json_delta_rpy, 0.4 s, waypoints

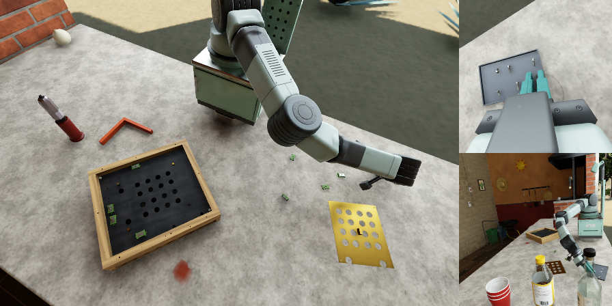R 17 607 21, -61 26 -74, 39 92 0, 11. Camera 604 231 644, -51 -19 -84, -44 89 6

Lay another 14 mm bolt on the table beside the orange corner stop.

{"arm": {"grip": 0.00}}
